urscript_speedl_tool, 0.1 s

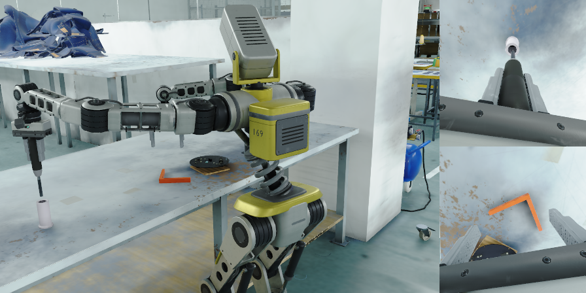R -227 478 1744, 0 100 0, -98 0 18, 110. L -607 407 1377, 0 100 1, -98 -1 20, 30. Base. Camera 649, -1 27 96, 100 3 0

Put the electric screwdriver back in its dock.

speedl(in_tool([0.000, 0.000, 0.000, 0.00, 0.00, 0.00]), a=5) # right
rq_move(0) # right
speedl(in_tool([0.011, -0.009, 0.139, 0.00, 0.00, 0.00]), a=5) # left
rq_move(208) # left
set_base([0.000, 0.000, 0.00])
